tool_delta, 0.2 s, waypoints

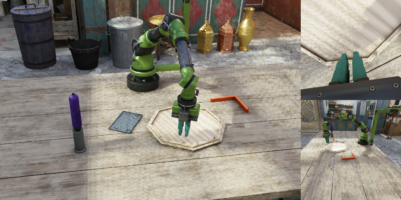R 132 709 993, -2 100 3, 96 3 -27, 13. Camera 1527, 0 50 87, 100 -1 0

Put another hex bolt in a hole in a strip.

R497508516498497505500
